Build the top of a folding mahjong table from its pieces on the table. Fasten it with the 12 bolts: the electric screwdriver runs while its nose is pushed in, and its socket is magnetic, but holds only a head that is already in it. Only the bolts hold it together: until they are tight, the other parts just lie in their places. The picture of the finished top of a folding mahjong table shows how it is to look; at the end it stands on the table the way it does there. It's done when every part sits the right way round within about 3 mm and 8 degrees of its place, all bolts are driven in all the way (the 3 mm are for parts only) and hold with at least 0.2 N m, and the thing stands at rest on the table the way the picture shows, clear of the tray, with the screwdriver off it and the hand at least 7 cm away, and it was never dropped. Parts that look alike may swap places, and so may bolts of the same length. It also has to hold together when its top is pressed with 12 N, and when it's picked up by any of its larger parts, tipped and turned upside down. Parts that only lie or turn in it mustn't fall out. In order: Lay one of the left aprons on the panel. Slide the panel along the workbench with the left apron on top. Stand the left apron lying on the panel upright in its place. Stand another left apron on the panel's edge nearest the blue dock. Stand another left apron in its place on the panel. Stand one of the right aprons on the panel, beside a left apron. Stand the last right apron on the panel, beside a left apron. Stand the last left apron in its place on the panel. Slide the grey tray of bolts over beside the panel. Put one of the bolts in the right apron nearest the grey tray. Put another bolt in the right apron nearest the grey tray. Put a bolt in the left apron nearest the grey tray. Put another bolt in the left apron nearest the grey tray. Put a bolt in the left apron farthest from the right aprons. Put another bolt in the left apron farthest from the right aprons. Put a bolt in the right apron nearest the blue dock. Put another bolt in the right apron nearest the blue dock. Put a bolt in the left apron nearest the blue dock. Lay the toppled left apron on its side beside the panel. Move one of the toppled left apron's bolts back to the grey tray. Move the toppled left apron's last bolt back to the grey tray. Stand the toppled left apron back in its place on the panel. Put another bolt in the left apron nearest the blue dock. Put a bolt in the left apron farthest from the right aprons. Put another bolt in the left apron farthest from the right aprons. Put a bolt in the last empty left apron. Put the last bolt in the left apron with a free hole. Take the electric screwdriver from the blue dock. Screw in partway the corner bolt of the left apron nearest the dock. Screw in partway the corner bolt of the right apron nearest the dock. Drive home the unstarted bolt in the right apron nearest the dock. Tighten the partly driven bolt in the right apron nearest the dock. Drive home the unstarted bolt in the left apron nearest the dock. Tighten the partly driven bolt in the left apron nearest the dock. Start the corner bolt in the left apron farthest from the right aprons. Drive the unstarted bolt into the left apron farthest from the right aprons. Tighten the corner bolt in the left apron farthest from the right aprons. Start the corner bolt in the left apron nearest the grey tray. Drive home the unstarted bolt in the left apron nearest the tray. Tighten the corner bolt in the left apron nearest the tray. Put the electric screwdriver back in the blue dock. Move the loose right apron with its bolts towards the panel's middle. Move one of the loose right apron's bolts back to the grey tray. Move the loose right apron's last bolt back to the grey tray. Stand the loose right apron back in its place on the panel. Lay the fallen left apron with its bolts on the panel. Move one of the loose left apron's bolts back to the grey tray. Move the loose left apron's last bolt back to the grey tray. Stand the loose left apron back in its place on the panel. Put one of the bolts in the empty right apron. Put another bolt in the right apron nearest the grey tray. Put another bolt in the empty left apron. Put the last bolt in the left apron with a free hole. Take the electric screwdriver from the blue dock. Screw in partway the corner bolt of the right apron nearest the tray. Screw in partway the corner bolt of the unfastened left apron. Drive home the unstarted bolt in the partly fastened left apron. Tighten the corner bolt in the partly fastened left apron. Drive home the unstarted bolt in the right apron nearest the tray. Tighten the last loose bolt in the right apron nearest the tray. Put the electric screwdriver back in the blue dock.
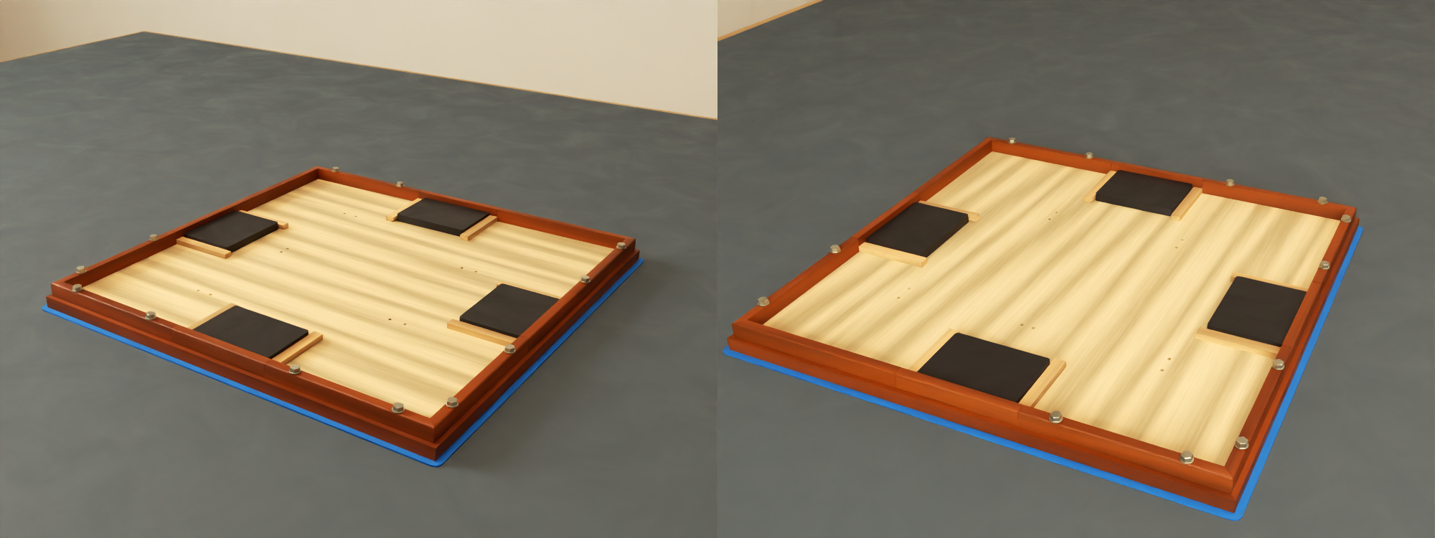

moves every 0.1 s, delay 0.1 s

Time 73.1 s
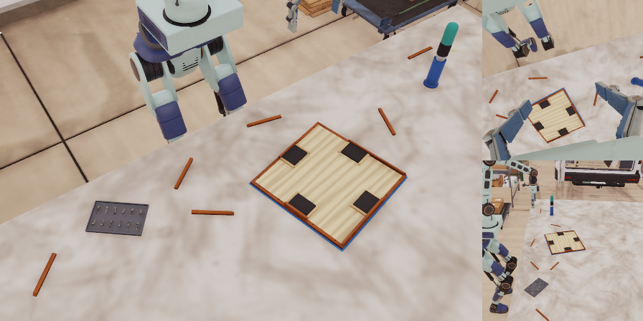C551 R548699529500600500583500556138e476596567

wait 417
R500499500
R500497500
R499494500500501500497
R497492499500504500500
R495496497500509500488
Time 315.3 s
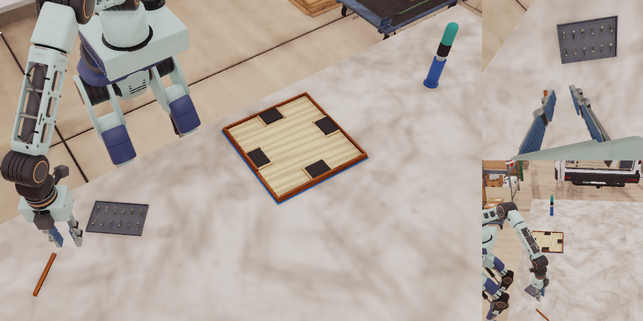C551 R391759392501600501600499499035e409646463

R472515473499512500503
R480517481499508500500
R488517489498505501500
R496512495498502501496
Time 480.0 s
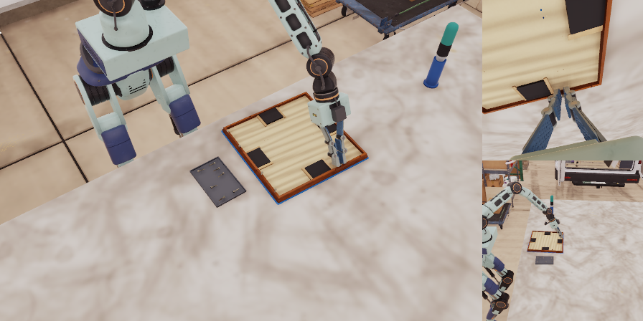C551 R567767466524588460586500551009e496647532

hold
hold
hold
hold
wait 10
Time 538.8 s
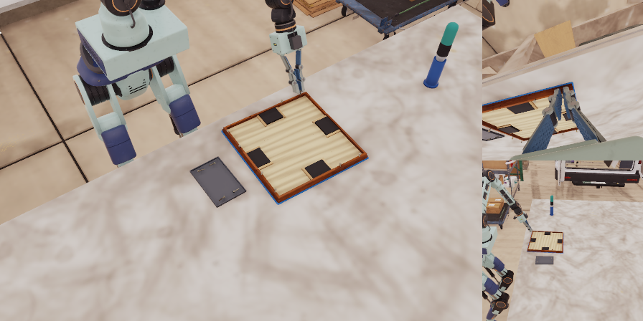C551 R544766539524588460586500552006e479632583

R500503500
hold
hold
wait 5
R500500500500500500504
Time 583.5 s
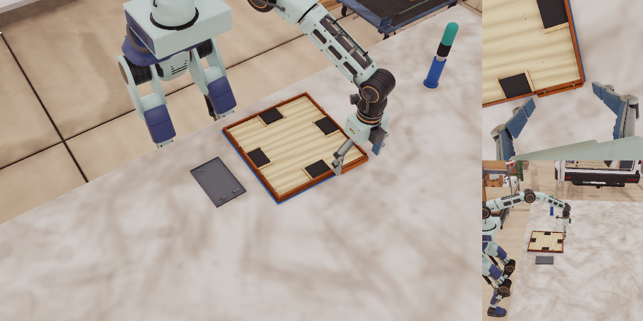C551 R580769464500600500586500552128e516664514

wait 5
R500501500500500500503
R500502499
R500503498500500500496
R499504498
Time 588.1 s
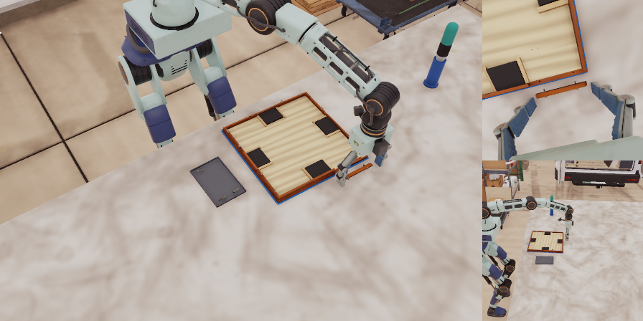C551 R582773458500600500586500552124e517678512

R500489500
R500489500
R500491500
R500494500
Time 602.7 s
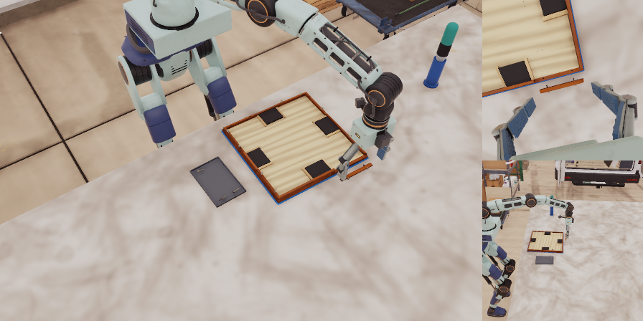C551 R582766458500600500586500552127e516673512

R484482488
R475484482500500500475
R465488476
R461493474500500500486
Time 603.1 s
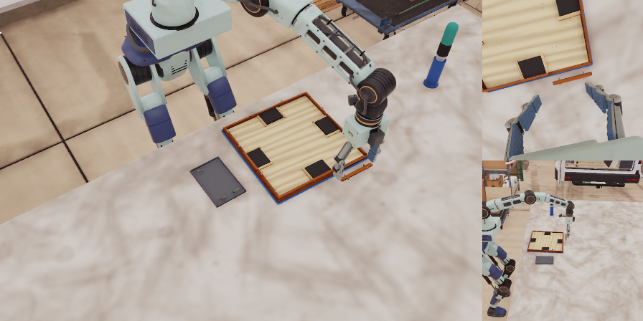C551 R571758450500600500585500552101e510661508

R464497476
R471500481501500501496
R481501487
R489503492
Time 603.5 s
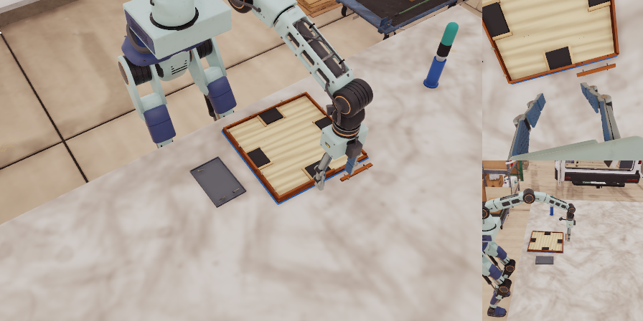C551 R559757442500600501585499552087e504658503

hold
R499500499499500500500
hold
hold
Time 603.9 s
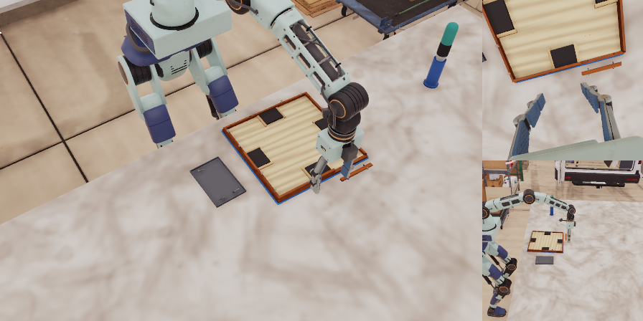C551 R558758441500600500585500552087e503658503

hold
B500504500
B500509500
B500515500
B500519500
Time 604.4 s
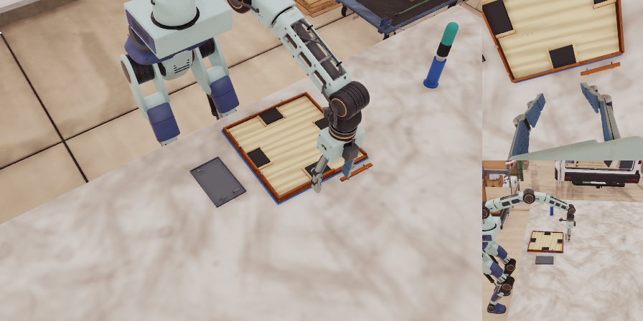C551 R560758442500600500585500552087e506658505

B500524500
B500528500
B500531500
B500534500
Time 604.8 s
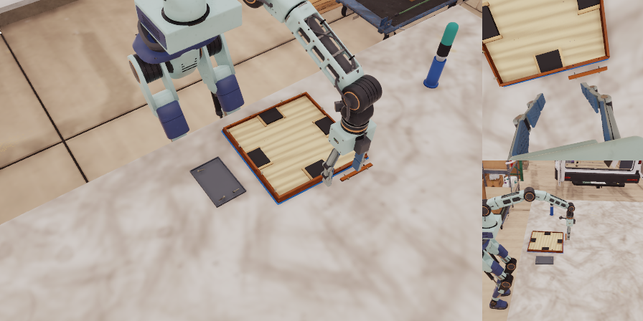C551 R567758447500600500585500552087e513658510

B500536500
B500536500
B500536500
B500535500
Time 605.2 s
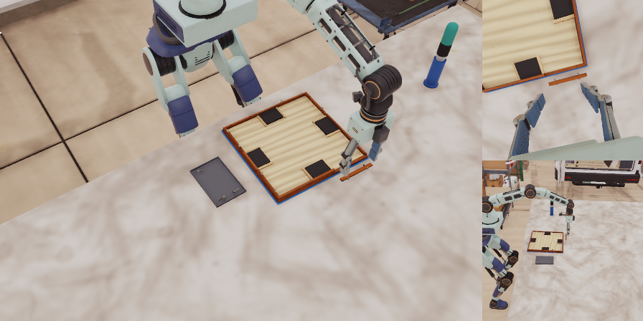C551 R582758457500600500585500552087e529658521

B500533500
B500530501
B500527501
B500523500
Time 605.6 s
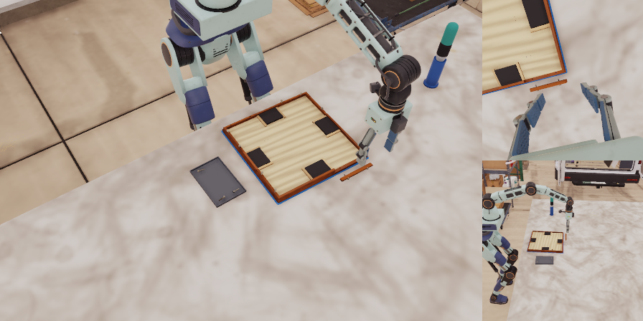C551 R592758464500600500585500552087e538658527

B500518500
B500513500
B500507500
hold
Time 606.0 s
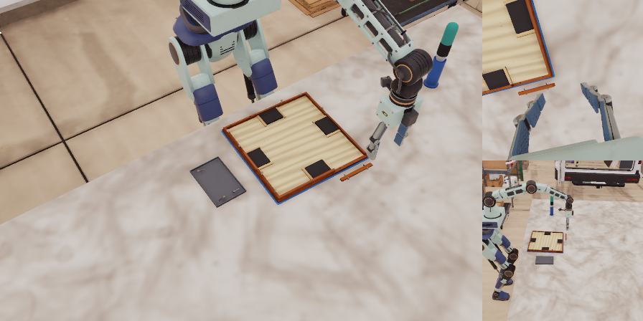C551 R599758469500600500585500552087e545658532

hold
hold
hold
hold
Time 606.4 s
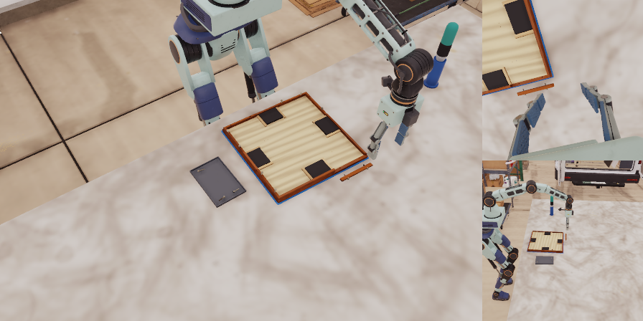C551 R599758469500600500585500552087e545658531

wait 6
R500500500500500500497
R497499498
R492499495500500500488
R483499488
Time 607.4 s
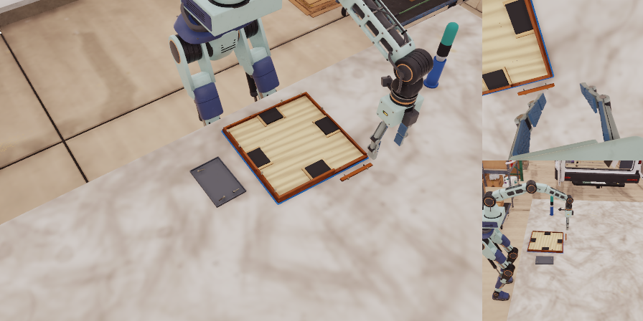C551 R598757468500600500585500552074e544657531

R476501483500500500487
R468503478
R464506476500500500488
R465511476
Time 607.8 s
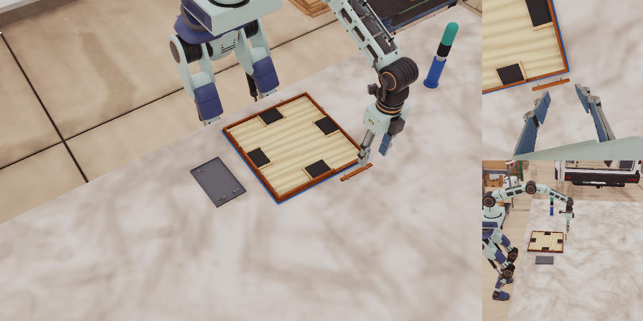C551 R587758460500600500585500552058e540657528

R470516480
R479517485500500500497
R488516490
R495513496
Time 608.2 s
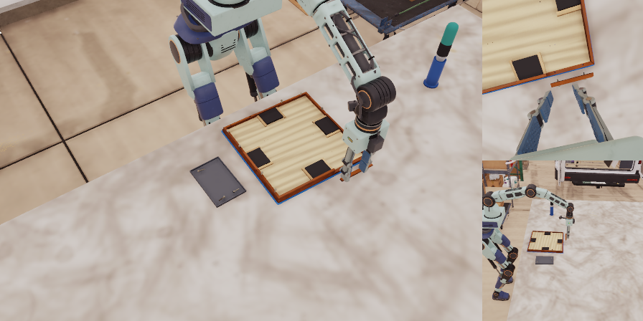C551 R576765452501600500585499552050e533661522

R499508499
R500504500
hold
R500500500
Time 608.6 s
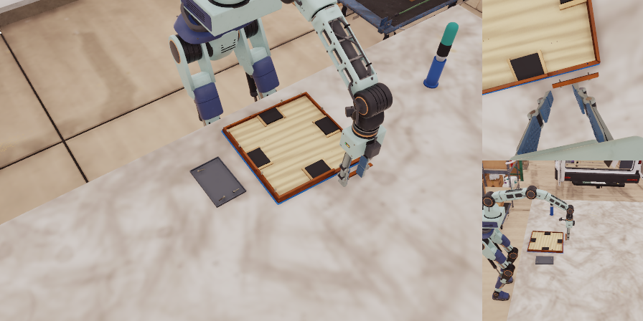C551 R575768452500600500585500552050e533664521

hold
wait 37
R500500500500500500489
hold
R500500499500500500471
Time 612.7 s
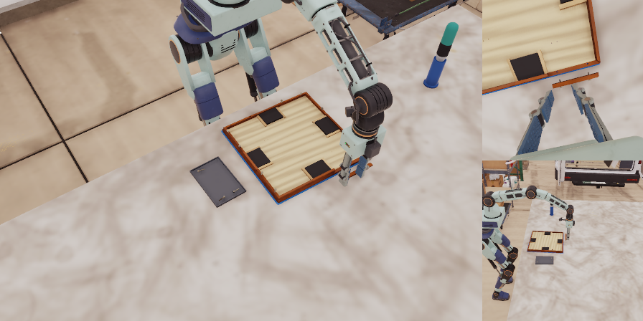C551 R575768452500600500585500552039e533663521

hold
R501501498500500500484
R501503498
R500506499
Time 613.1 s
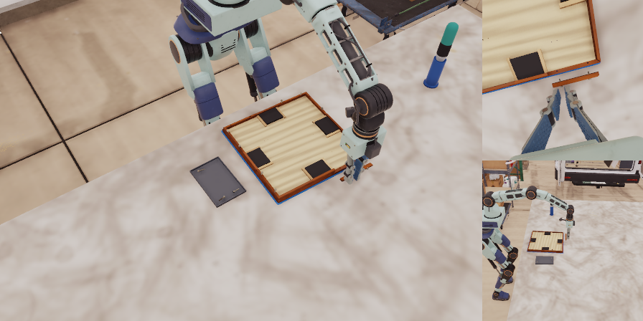C551 R575768451500600500585500552013e533664521

R500507500
R500507500
R500506501
R500504501
